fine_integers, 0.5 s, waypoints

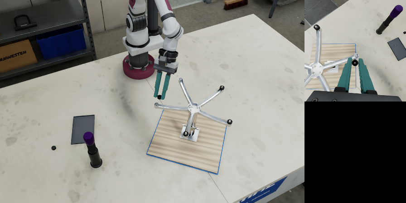R 406 -86 231, 31 -35 -88, -75 -66 0, 17. Camera 1041 -421 1014, -59 28 -75, 43 90 0
40587,-8570,23107,26184,-11825,6480,1747

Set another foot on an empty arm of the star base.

40707,-8968,22594,26124,-11818,6482,16
